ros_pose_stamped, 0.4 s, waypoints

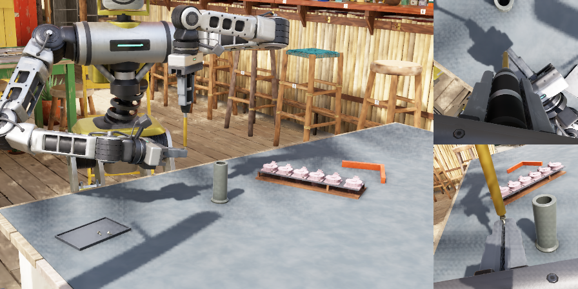R 367 71 132, -17 97 -19, 99 17 0, 2. L 366 82 276, 1 0 -100, 70 -71 0, 30. Base. Camera 1734 -404 589, -88 37 -29, 38 92 2
right_pose: {position: {x: 0.3671, y: 0.0705, z: 0.1318}, orientation: {x: -0.496, y: -0.591, z: -0.410, w: 0.486}}
right_gripper: {position: 0.0017}
left_pose: {position: {x: 0.3658, y: 0.0822, z: 0.2765}, orientation: {x: -0.925, y: -0.381, z: -0.005, w: 0.000}}
left_gripper: {position: 0.0301}
base: {forward: 0.0000, left: 0.0000, turn_left: 0.000}

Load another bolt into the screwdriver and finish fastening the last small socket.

right_pose: {position: {x: 0.3667, y: 0.0705, z: 0.1319}, orientation: {x: -0.496, y: -0.591, z: -0.410, w: 0.486}}
right_gripper: {position: 0.0001}
left_pose: {position: {x: 0.3655, y: 0.0822, z: 0.2720}, orientation: {x: -0.963, y: -0.269, z: -0.005, w: 0.000}}
left_gripper: {position: 0.0000}
base: {forward: -0.0002, left: 0.0000, turn_left: 0.000}
